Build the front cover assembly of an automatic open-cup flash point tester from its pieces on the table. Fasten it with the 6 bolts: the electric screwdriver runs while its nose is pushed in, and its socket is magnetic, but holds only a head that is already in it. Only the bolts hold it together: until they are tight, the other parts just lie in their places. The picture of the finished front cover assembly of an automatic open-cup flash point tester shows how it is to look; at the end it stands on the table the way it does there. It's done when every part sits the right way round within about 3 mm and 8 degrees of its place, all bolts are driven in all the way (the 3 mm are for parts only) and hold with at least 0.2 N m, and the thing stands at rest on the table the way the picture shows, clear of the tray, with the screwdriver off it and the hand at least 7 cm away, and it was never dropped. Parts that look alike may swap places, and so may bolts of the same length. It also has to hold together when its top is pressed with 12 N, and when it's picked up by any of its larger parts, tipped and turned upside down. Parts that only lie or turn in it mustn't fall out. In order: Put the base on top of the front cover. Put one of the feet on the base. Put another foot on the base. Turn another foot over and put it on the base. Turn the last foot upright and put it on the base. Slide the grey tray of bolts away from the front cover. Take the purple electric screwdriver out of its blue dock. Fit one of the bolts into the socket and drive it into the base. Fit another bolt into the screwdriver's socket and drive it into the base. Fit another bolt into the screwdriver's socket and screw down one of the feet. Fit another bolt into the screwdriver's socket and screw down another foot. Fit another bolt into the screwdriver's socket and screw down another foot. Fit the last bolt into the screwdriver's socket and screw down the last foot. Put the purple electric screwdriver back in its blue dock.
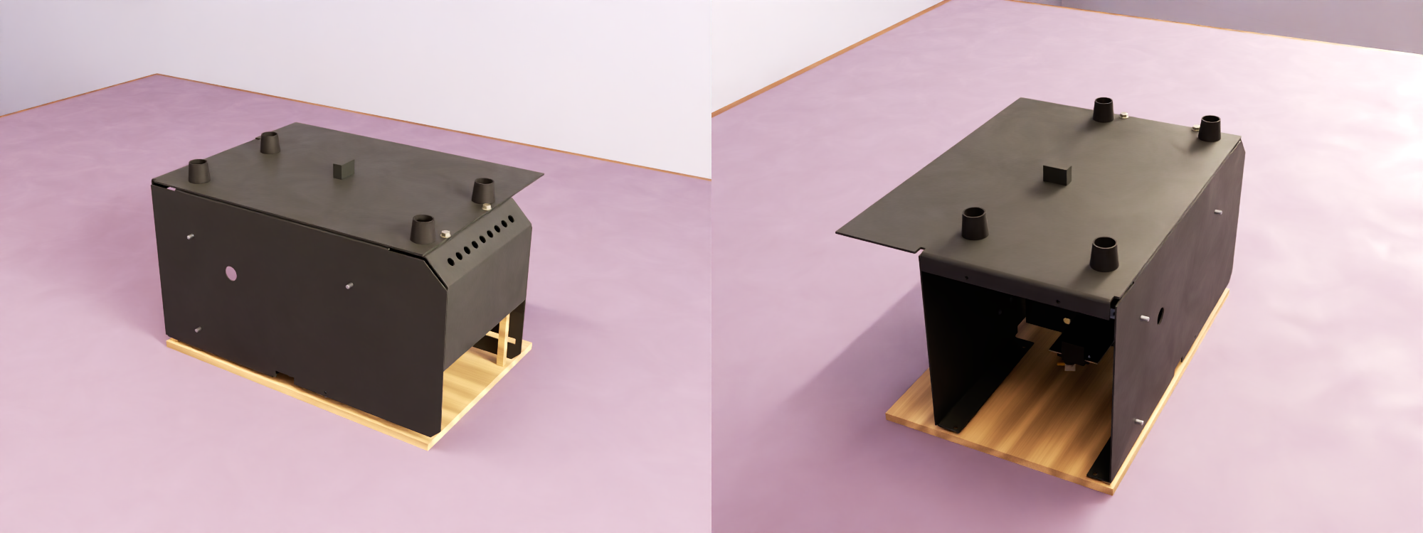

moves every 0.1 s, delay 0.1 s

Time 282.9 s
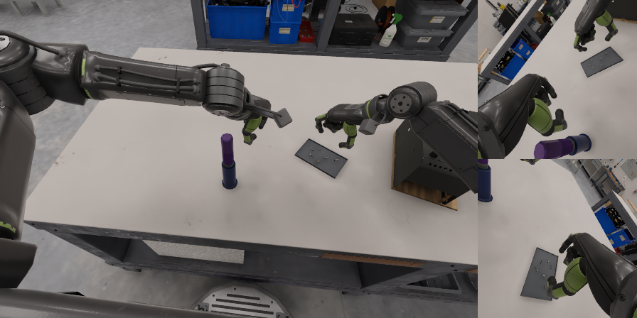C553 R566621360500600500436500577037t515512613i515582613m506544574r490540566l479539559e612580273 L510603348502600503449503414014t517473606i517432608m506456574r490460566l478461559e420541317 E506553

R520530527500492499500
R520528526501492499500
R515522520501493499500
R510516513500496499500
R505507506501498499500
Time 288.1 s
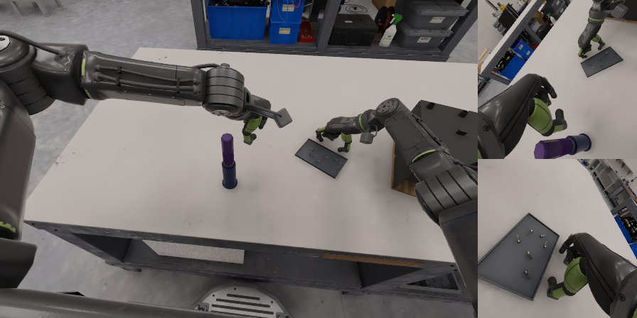C553 R579648377500600500423500564036t515511612i515581613m506544574r490540566l479539559e590583292 L510603348502600503449503414014t517473606i517432608m506456574r490460566l478461559e421541317 E506553

R495504493
R493504491t501500500
R491504488499499500500
R487504485499497500500i500502501
R483504482499495499500t502500501
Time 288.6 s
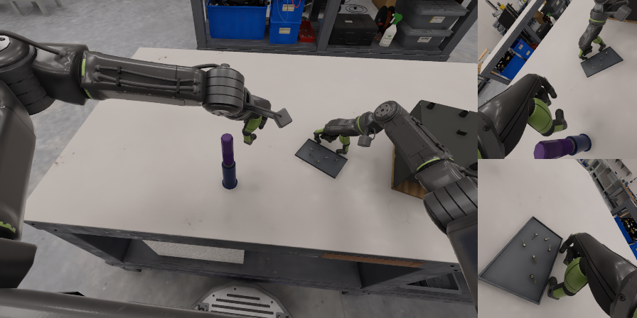C553 R576648373500600501423500564037t513512612i514583613m506544574r490540566l479539559e594587286 L510603348502600503449503414014t517473606i517432608m506456574r490460566l478461559e420541317 E506553

R476504476498494499500
R471505471498493500500t505499501
R470506470498492500500i501500500
R472506470498492500500t509499500
R471506468498492500500t511499501i502499500
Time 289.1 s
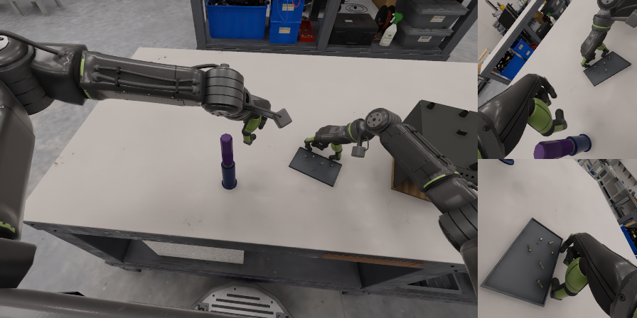C553 R565648363501600501417500555037t508512612i514584613m506544574r490540566l479539559e599591278 L509603348502600503449503414014t517473606i517432608m506456574r490460566l478461559e420541316 E506553

R471507466498493500500t513499501
R474508467498493500500t513499501
R476507468498493501500t512499500i502499501
R476507468498493501500t511500500
R477507467498493500500
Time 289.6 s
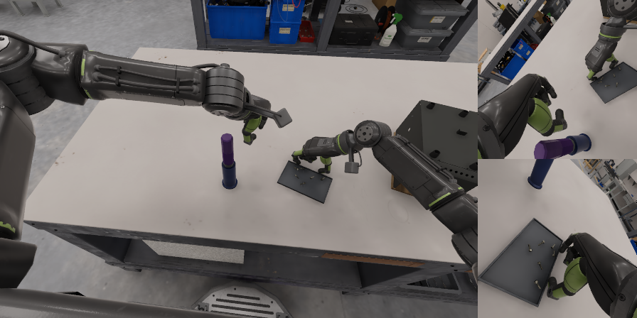C553 R554648351500600501411500546038t515511612i515583613m506544574r490540566l479539559e603593273 L510603348502600503449503414014t517473606i517432608m506456574r490460566l478461559e420541317 E506553

R477506466498493500500
R479506466498493500500
R479506466498493499500t505500500
R481506466498493499500t504500500
R482506467498493500500i502499502
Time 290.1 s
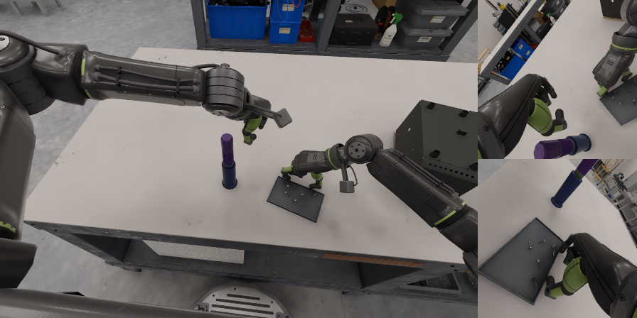C553 R544648337500600501406500535037t519511612i515582613m506544574r490540566l479539559e606595267 L510603348502600503449503414014t517473606i517432608m506456574r490460566l478461559e420541317 E506553

R484505470498494499500t503501500
R488505475498496499500t502501500
R492506481t501501500
R495506487498498499500t500501500
Rt499501499i502501501
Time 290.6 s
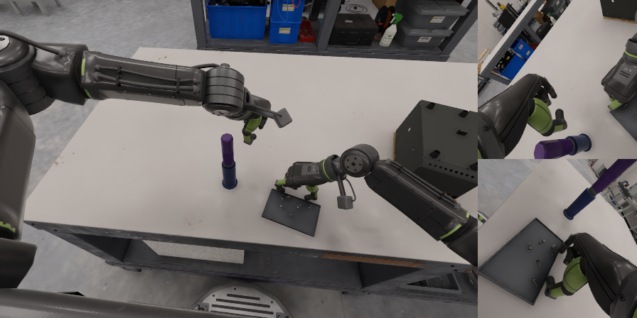C553 R539648328500600501404499529037t519511613i515582613m506544574r490540566l479539559e608596263 L510603348502600503449503414014t517473606i517432608m506456574r490460566l478461559e420541317 E506553

hold
Rt498501499
Rt498500500i503501501e479530487
R496504491t498500501
R497498492t498500501
R498490495t500506495i503493495
